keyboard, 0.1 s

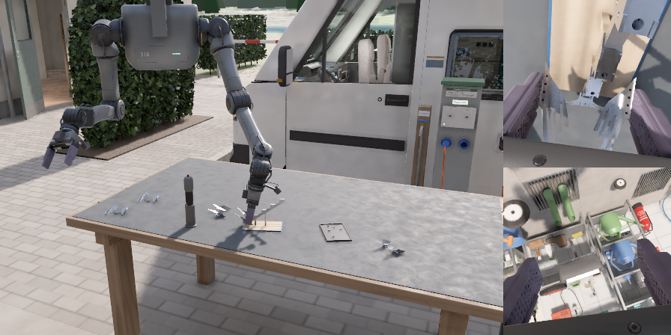R -714 508 1630, -12 65 -75, 93 -19 -31, 94. L -17 777 1739, -20 98 3, -11 1 -99, 83. Base. Camera 820, 0 31 95, 100 1 0

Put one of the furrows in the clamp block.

L> d1 l1 x10
